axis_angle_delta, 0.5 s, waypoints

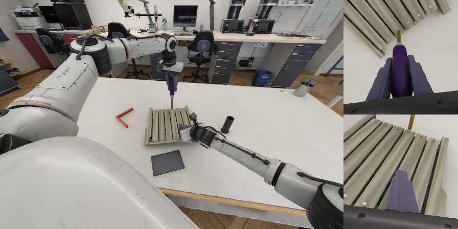R 525 289 804, 40 71 -58, 87 -49 0, 0. L 631 437 953, 23 6 -97, -27 96 0, 30. Base. Head 38 42. Camera 135 51 1306, 58 46 -67, 62 -78 0

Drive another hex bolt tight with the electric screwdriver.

right position: 0.0 -0.2 -0.8; rotation: -0.87 0.43 -0.23 1.0; gripper: 0.1
left position: 0.0 0.1 -0.7; rotation: -0.41 0.90 0.14 0.1; gripper: 2.0
base: 0.0 0.0 0.0
head: 0.2 0.0
